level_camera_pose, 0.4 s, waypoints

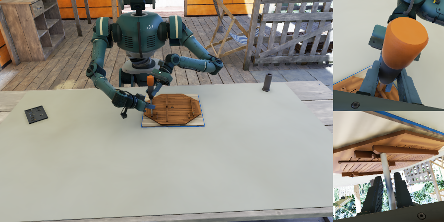R -91 716 1128, 64 53 55, -66 0 75, 20. L -88 636 1131, -54 58 -61, -75 0 66, 29. Base. Camera 793, -1 55 83, 100 1 0
R477679532564553555434500575020 L478659533446558439425500566029 B500500500

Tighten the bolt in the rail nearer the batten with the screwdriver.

R477679532567553552439500579022 L478660533447559439425500566000
